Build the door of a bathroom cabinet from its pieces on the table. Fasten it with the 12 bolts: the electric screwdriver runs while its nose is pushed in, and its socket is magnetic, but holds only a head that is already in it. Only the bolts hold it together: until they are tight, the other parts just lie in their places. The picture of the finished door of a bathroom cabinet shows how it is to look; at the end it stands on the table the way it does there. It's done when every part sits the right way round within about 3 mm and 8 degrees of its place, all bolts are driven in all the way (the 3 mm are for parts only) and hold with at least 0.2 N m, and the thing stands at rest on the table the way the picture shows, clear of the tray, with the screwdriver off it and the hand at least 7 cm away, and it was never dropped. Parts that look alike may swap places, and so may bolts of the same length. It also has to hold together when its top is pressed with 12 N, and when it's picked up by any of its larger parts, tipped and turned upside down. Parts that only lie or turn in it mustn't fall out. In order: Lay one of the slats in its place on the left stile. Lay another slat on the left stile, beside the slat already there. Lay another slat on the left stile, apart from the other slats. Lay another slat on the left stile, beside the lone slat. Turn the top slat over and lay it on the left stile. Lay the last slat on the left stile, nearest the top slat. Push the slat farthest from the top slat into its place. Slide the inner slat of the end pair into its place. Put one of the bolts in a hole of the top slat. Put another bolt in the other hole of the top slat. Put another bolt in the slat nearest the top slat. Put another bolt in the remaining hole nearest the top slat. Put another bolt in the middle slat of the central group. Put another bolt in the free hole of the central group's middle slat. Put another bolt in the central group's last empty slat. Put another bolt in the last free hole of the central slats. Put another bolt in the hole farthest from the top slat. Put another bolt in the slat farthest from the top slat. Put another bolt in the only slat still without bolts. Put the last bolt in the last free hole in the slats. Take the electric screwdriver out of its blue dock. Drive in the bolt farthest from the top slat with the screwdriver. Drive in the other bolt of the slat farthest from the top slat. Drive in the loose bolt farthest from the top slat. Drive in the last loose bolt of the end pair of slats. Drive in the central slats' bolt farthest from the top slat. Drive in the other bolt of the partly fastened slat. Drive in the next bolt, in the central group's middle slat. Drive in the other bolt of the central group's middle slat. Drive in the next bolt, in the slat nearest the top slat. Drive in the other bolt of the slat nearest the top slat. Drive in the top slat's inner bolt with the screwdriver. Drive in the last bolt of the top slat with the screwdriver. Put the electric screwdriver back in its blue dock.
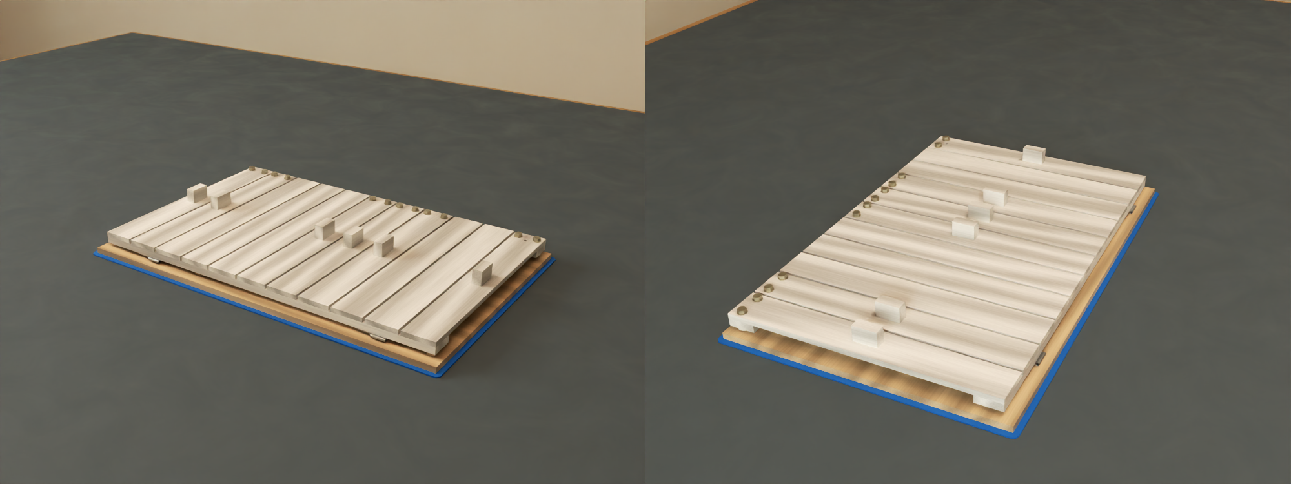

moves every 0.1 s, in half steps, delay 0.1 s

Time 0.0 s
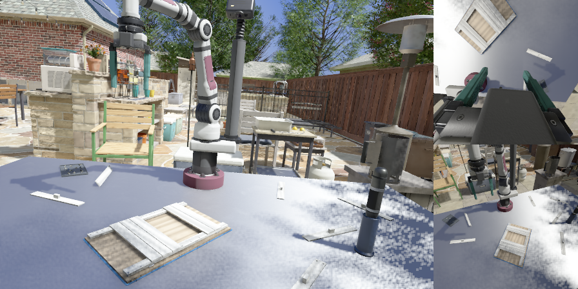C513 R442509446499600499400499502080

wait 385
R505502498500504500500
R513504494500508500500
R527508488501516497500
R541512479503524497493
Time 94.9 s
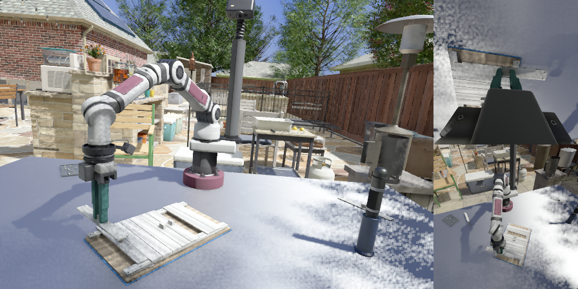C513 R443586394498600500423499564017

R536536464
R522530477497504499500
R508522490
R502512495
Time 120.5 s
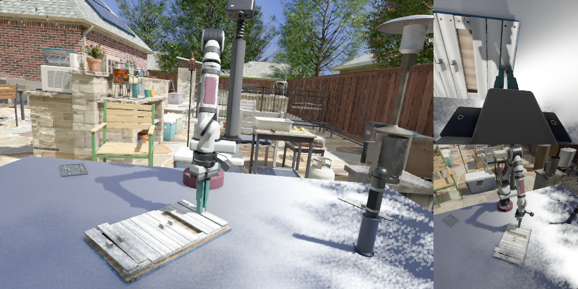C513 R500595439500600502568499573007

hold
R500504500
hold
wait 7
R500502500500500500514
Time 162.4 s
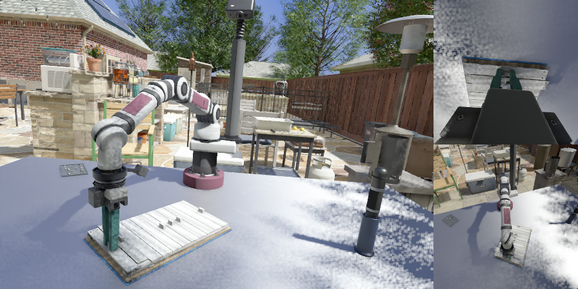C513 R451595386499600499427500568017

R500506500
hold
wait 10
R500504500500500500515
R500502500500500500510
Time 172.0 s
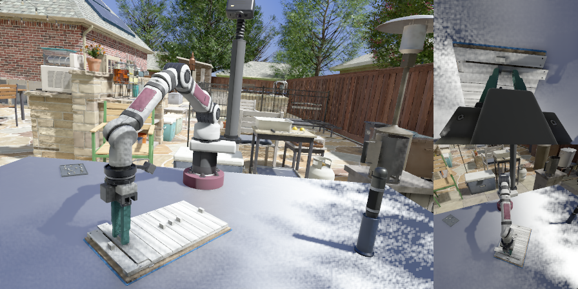C513 R454596394499600500426499568030

R500500500498502501470
hold
R500500500500500500500
hold
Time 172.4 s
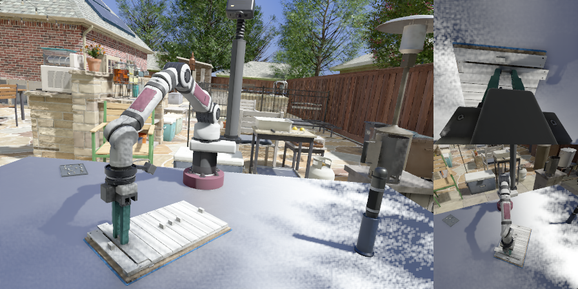C513 R454596394498600499427499568018

R500500500
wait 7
R500498500
R500496500
R501494497
R502492495
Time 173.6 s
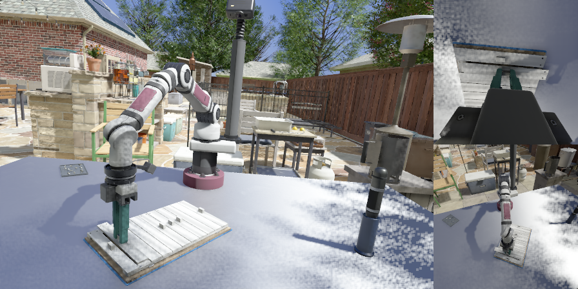C513 R454595394499600500427499568017

R506492493
R508494490
R508498490
R506500493
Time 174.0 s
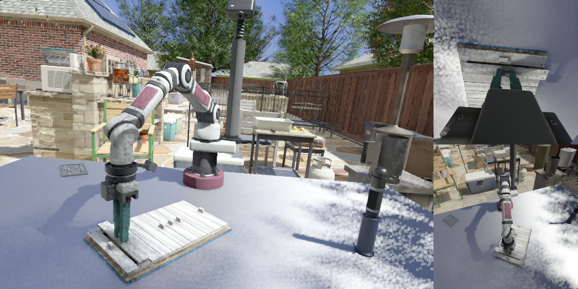C513 R455594392499600500427499568017

R503500497
hold
R502500499
hold
hold
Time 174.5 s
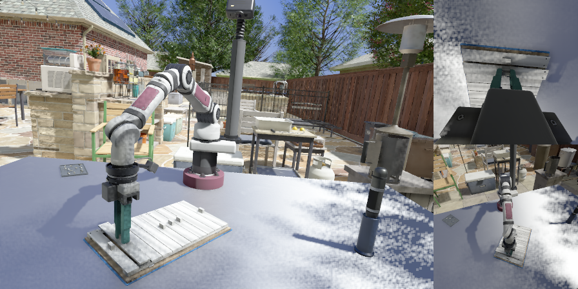C513 R456594391499600500427499568017

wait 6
R500504500497500499500
R500508500
R500510500
R500510500499500498500
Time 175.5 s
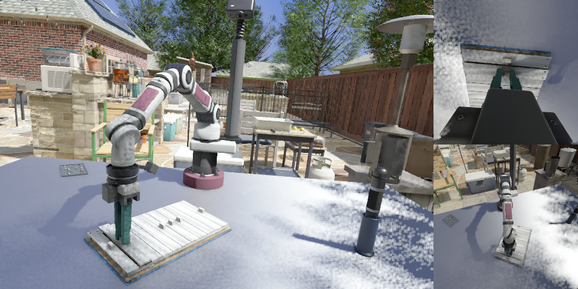C513 R456595391499600498427500568017

R500508500
R500506500
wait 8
R500502500500500500515
R500502500500500500510
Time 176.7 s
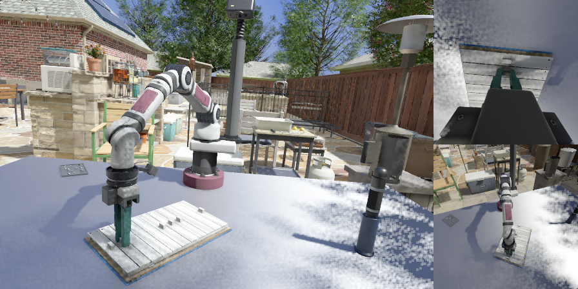C513 R456596391500600498427501568017

hold
R500500500
R500498500
hold
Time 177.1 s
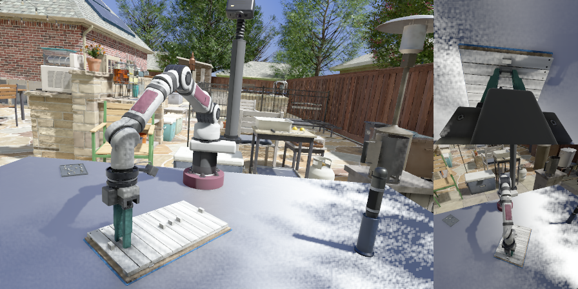C513 R456596391500600498427501568027

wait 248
R500498500
R499494498
R499488498
R500482500
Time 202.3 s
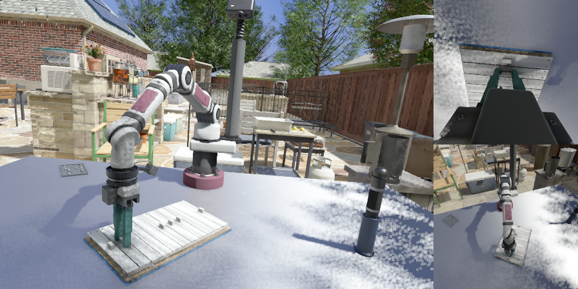C513 R456595391500600498427501568027

R498474505500498500500
R491466513502496499500
R477464528507492501500
R464466547512486501503
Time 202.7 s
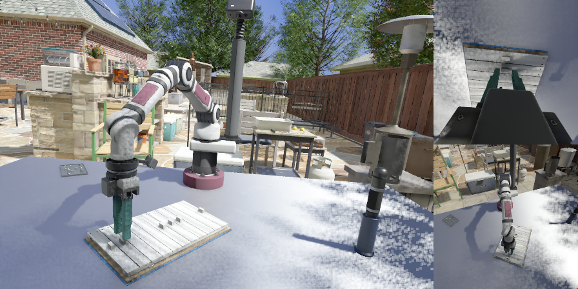C513 R455590392500600498426501567027

R454472567516480502500
R441476584521476502493
R438480592523474503500
R437482594523472503492
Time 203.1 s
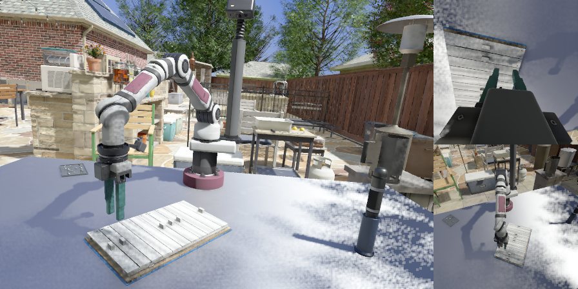C513 R446584404498600508418494557030

R435484595523472503500
R435486595523472503500
R435490595524472505500
R435490595524472505496
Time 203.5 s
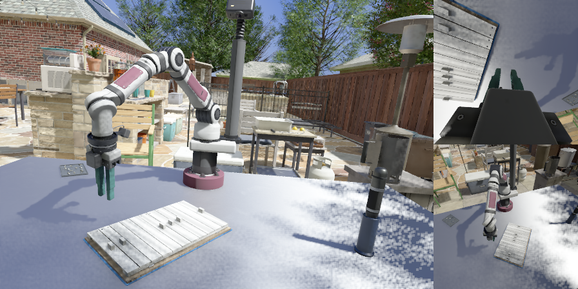C513 R433581423494598521409486538022

R436492597526470504500
R436490597526470504500
R435492595526470504500
R433496594526470504496
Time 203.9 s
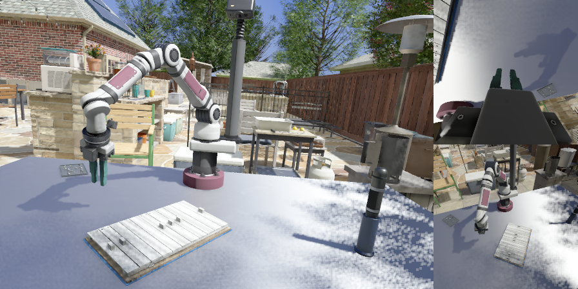C513 R420579443486593534403480516018

R431498595526468504500
R430500593526468504500
R429502591526470504500
R428504589526470504497
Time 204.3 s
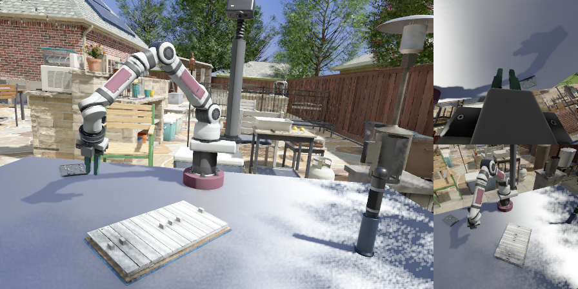C513 R406579461476586545403477492014

R429506587524470505500
R429510587524470505500
R429512587524470505500
R429514585524470505500
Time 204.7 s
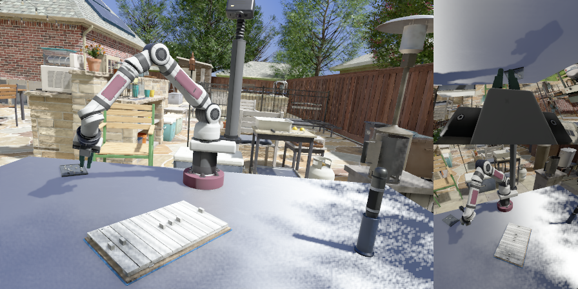C513 R392580479465578552407479469011

R429516585522470505500
R429516585522470505500
R430516584521472504500
R432516583521472504500
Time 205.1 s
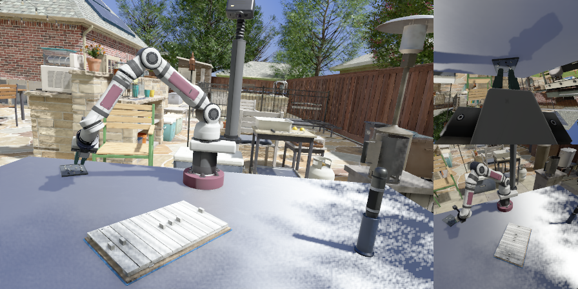C513 R377583497452569555416483448011

R432520583521472504500
R435522584520472504500
R436522586520474504500
R439524584520474504500
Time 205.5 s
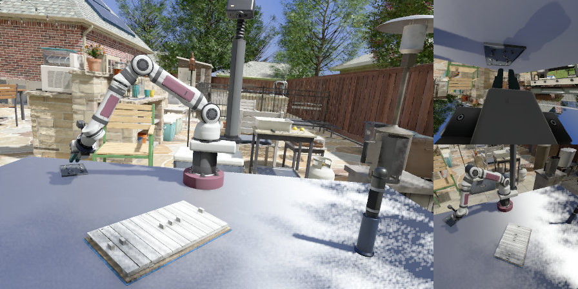C513 R364587514441560554428491431011

R448526574517476503500
R459528560514480502500
R473526543510486502500
R485520524505492502500
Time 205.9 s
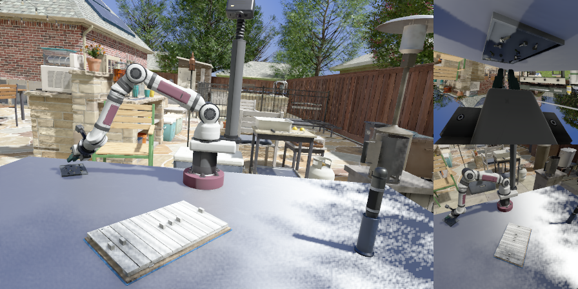C513 R353592529432553551439499420011

R493512510
hold
hold
hold
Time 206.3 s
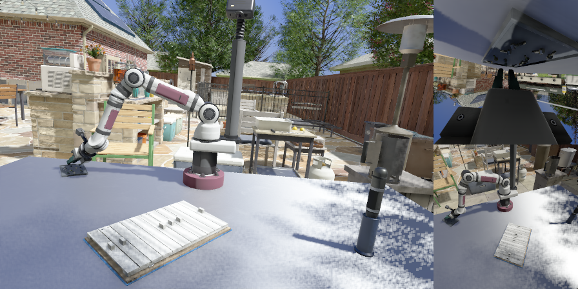C513 R351595532430552550442500418011

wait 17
R500502500500498500500
R499504503
R497510503500496500500
R497514503500494500500
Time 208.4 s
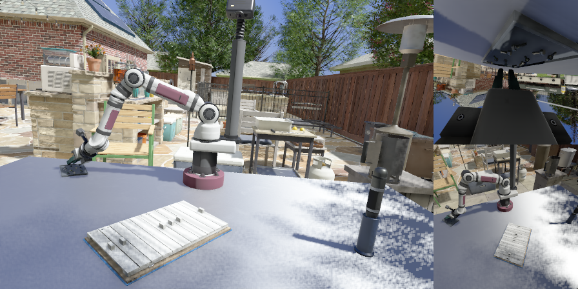C513 R351596533430552549443500418011

R499516503
R500516500
R499512498
R497508499
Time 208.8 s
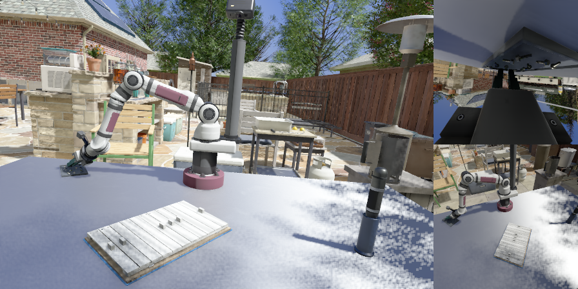C513 R351599533428552547445500416011

R500508500
hold
hold
hold
hold
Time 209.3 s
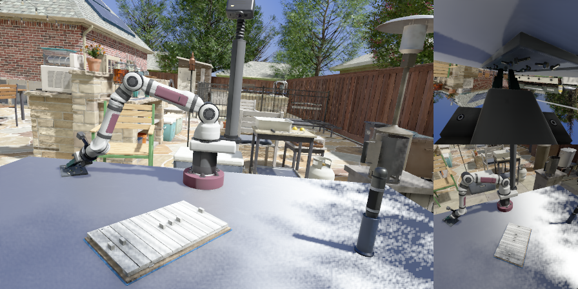C513 R350599533428551547445500416011

hold
hold
hold
R501506502
R501502502499500498489
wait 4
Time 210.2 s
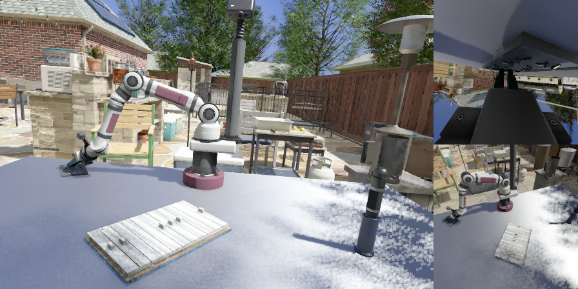C513 R350599533428551547445500416006

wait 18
R500498500
R502494499
R505486496499498498500
R514480492498498496500
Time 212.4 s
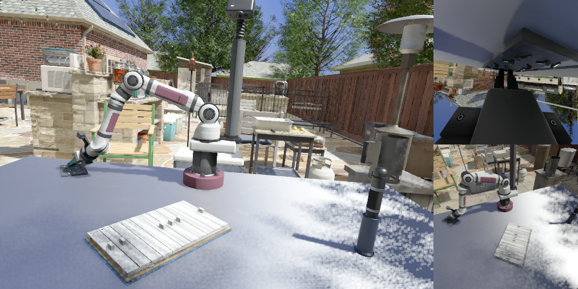C513 R351598533428551547445500416006

R528476483498498490500
R544472471496496486500
R565470460494494481500
R580470453491494475500
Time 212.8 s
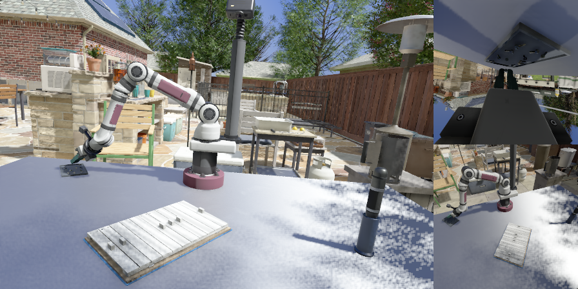C513 R358593529430557544448502415006

R588474447492492473500
R591478444491492471500
R592482445491492471500
R593484445490492469500
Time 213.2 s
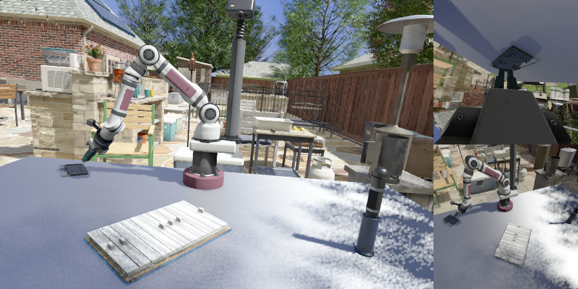C513 R376587518440571536453506412006

R595486444490492469500
R594486442489490470500
R594488442489490470500
R595492444490492469500
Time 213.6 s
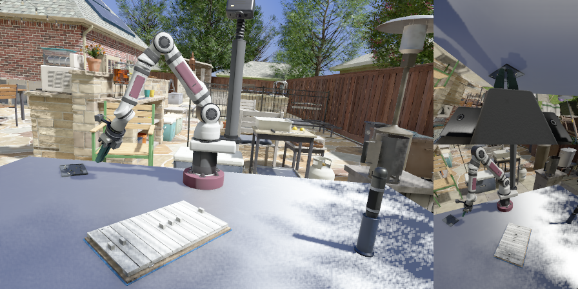C513 R395583506452583528461508408006

R597494443490492469500
R597496443490490469500
R598498440489490470500
R600500439489490470500
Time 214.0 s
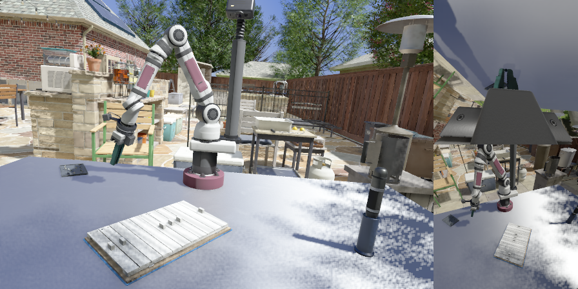C513 R414581495468592520468510406006

R602504439488490468500
R600508439490490467500
R600510439490492467500
R600510439488492468500
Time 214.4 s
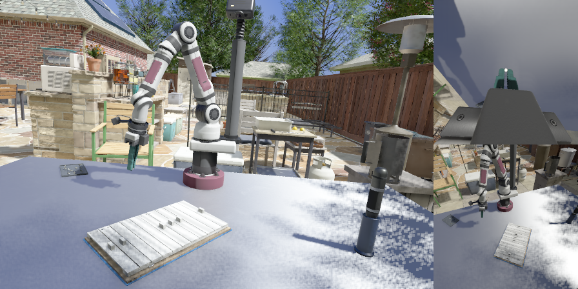C513 R434582483485598513477509403006

R601510441488490468500
R601512441488490468500
R601514441488490468500
R599514442488492468500
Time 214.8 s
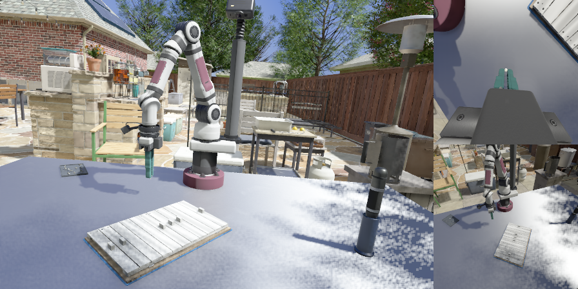C513 R455584471504600507484507401006

R598516445488492468500
R594518446489492470500
R585522451489492472500
R572524456489494476500
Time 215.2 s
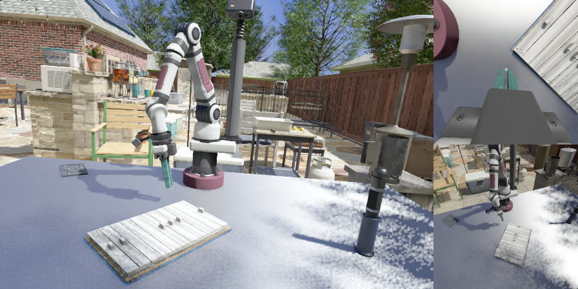C513 R474587461523597502492504400006

R553524467492496482500
R534522478494498487500
R517518488
R505512496
